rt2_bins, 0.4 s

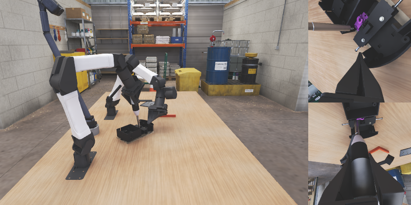R 262 -67 201, 35 42 -84, -76 64 0, 36. L 338 -7 71, -18 -57 -80, 26 76 -60, 0. Camera 368 -1014 498, 0 96 -30, 100 -1 -1

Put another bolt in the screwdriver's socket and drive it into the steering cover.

0 129 128 122 127 128 129 166 128 128 127 127 129 128 255
